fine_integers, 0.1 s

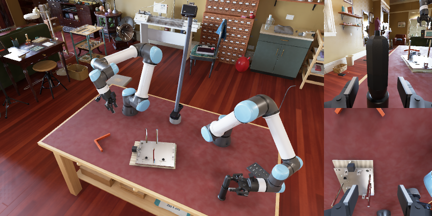R 395 -325 302, -12 32 -94, -94 -34 0, 62. L 532 557 142, 40 -92 1, -92 -40 0, 62. Camera 1371 488 1252, -72 -33 -61, -42 91 2
39471,-32499,30185,-23863,16740,4201,6218,53233,55652,14241,14955,-9856,15105,6152

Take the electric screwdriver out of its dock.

39466,-32513,30184,-23857,16739,4199,6217,53894,54114,14147,15008,-9886,15077,6152
